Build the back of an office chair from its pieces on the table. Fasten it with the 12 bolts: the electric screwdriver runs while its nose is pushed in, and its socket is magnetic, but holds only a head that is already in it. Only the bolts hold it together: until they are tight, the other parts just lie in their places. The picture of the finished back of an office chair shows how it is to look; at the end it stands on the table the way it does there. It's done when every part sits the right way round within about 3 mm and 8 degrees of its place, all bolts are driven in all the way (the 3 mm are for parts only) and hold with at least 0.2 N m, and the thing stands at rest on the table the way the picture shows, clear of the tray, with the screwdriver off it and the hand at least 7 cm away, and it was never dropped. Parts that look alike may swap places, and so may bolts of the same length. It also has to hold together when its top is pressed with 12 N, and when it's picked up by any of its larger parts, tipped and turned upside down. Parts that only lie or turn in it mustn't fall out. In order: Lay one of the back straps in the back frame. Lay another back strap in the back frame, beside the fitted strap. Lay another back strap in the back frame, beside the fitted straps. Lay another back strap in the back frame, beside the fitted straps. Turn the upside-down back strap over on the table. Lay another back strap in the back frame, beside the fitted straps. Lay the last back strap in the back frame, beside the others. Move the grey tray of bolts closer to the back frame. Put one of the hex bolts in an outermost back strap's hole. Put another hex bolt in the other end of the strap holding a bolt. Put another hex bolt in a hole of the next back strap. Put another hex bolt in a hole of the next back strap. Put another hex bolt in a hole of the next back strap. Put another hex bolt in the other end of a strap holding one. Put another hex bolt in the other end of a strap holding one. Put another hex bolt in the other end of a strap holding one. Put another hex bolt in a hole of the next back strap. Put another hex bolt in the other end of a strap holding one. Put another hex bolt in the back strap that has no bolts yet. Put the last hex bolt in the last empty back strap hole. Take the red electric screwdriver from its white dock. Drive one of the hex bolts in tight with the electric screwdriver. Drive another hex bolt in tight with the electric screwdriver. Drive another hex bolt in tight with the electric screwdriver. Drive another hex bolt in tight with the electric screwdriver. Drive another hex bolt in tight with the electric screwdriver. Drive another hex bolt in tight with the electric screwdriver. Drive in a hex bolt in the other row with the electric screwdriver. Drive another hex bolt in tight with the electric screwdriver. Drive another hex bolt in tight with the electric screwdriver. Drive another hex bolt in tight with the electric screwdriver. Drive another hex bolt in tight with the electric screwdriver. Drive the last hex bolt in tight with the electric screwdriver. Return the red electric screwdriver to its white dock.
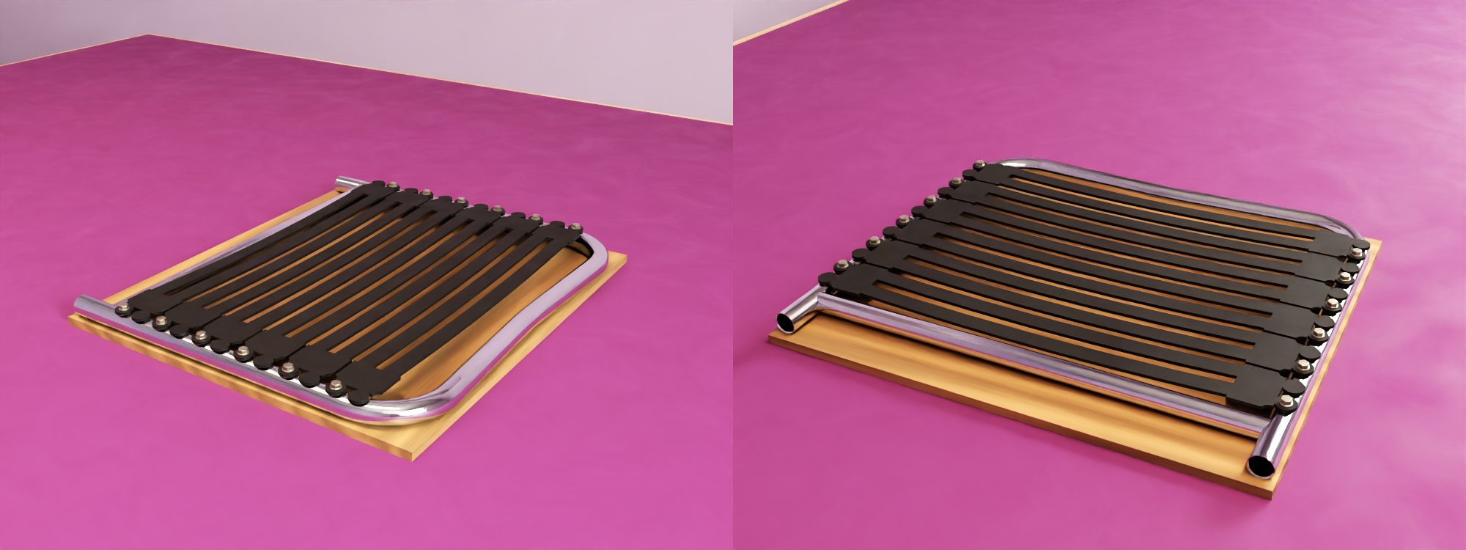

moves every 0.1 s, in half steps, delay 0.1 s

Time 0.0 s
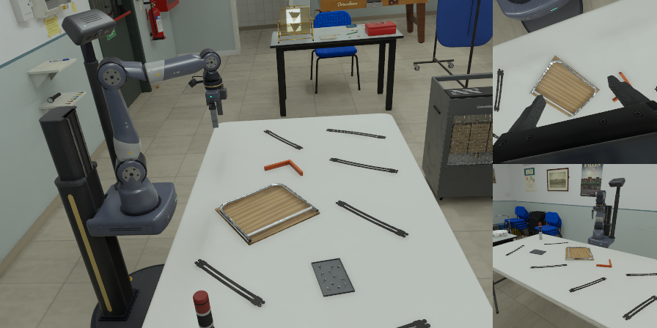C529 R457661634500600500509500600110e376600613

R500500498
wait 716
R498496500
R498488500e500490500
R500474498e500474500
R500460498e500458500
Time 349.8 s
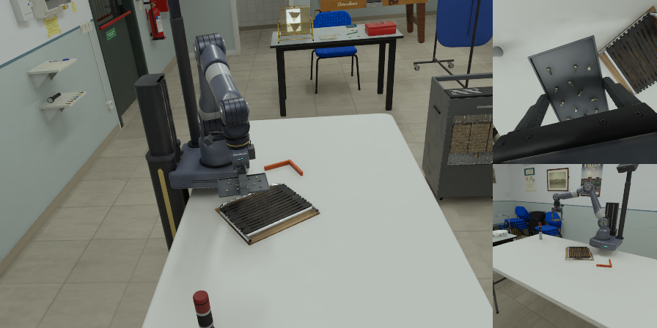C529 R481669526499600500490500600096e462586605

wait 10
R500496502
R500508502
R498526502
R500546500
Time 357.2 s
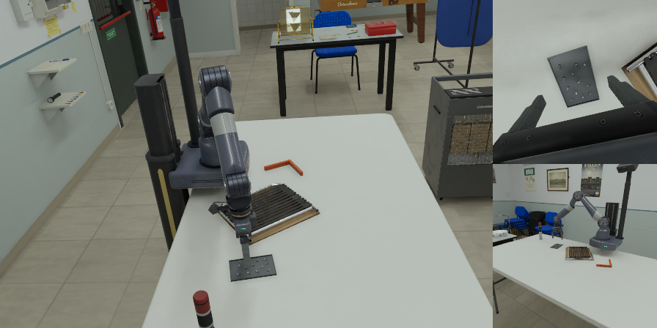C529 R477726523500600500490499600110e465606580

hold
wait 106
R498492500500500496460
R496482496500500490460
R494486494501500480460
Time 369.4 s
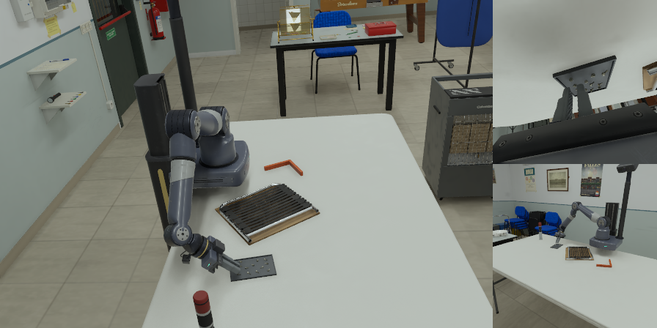C529 R470741516570571507491500600012e437633564

hold
hold
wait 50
R502502502500498500500
R504506502500496500500
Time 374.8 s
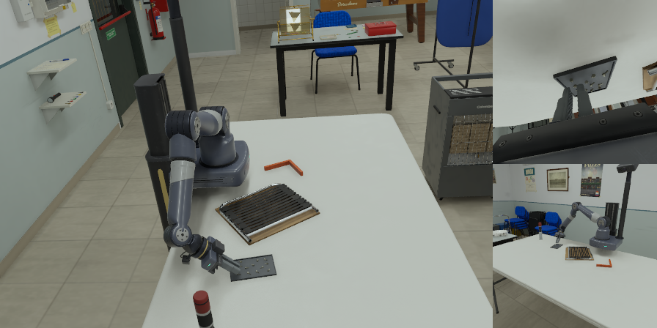C529 R470742516570571507491500600012e437633564

R504508502
R500506500
R500506500
R500508502
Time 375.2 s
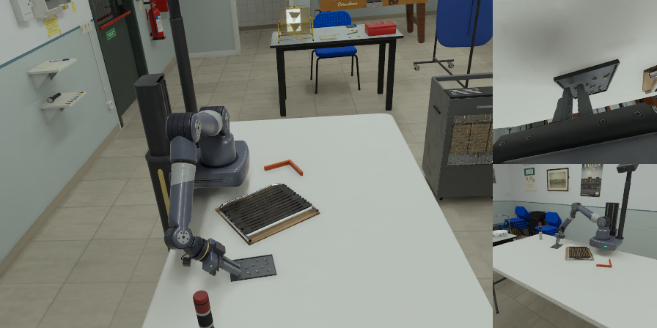C529 R470743516570571508489499599012e438635563

R500506502
R500504500
R500502500
R500502502
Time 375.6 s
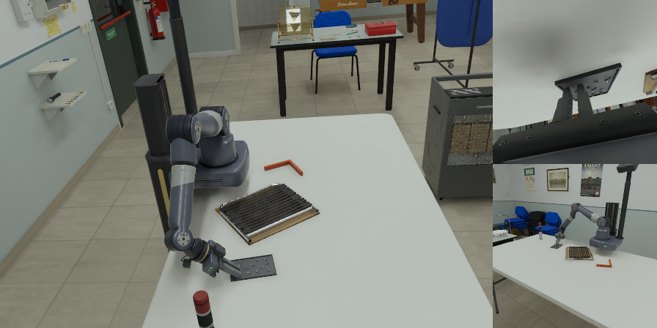C529 R470745516570571508489499599012e437636563

hold
R502500504
R502500502
hold
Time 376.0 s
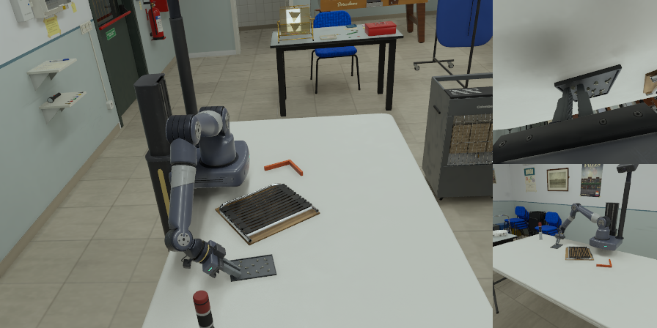C529 R470745516570571508489499599012e437637562

R502500502500498500489
hold
hold
hold
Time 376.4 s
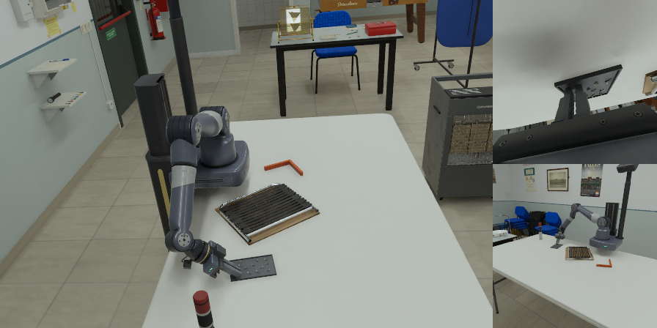C529 R471745516570571509488499599006e438637562

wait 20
R500496502
R500494502
R500488502
R502482504
R511480514498500504500
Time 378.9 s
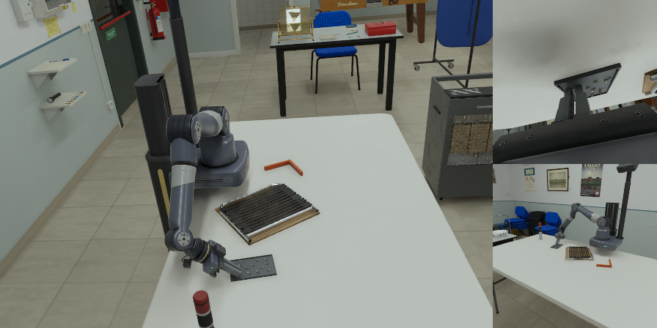C529 R470744516570571509488499599006e438636563

R519480527498498510500
R532478543497494518500
R541480558497492526500
R551486568495490530500
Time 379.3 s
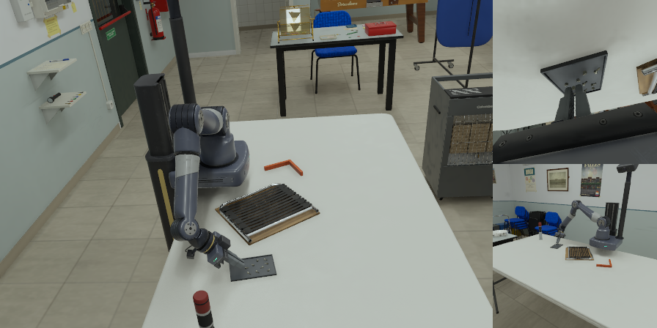C529 R474740521565576509487500599006e442627566

R557492572495490530500
R559496572495490530500
R559498574493490530500
R555500574493490528500
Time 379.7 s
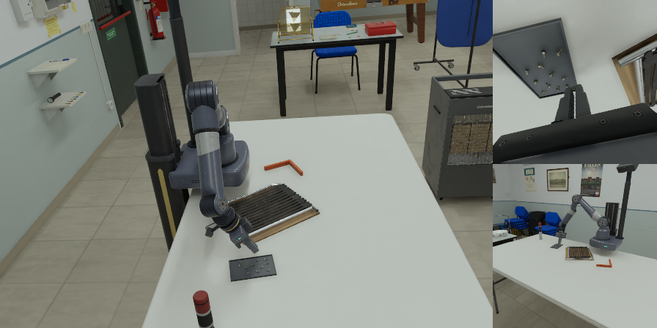C529 R486738536545589510479500598006e457613574

R553502574493492528500
R553502572493492528500
R555500568493490528500
R555498570493490528500
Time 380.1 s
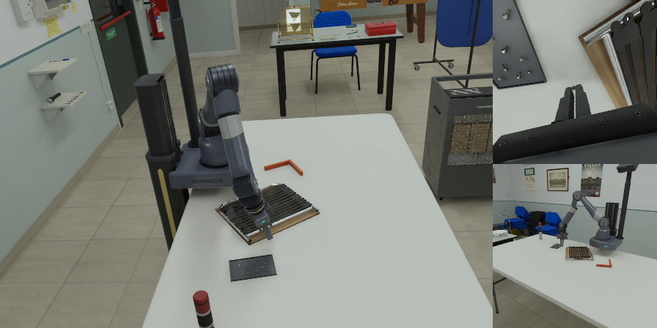C529 R498739552524597507473500596006e473605583

R553498570491492526500
R553500570491492526500
R555500572491492526500
R553498572489492526500
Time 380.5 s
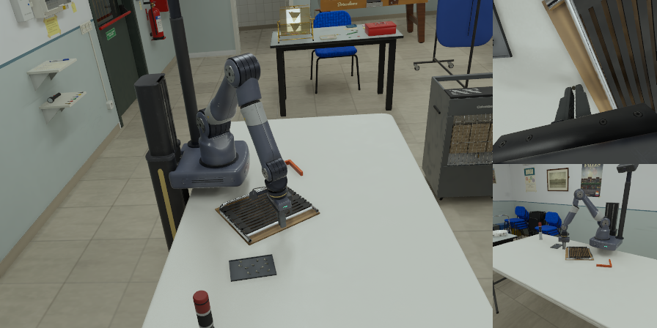C529 R510738567503600501466500594006e489602594

R551494572489492528500
R553494570489492528500
R555496568487490529500
R555500568487490529500
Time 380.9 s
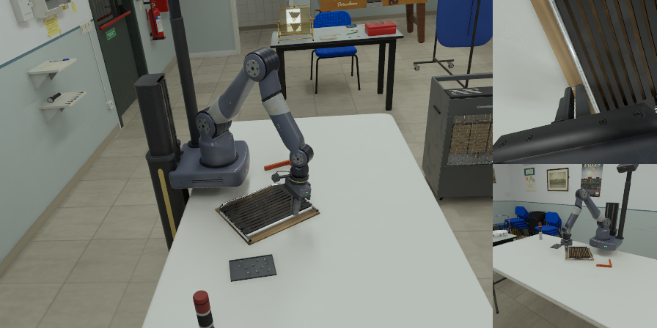C529 R523737582482598492460500592006e504603608

R555504568487492529500
R545506558487492527500
R534504547487492523500
R523506531491494516500
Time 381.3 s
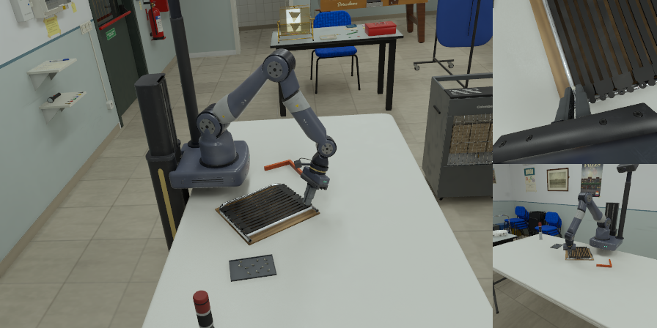C529 R534738596462590480453500588006e519611622

R515508519494496510500
R506506510
hold
hold
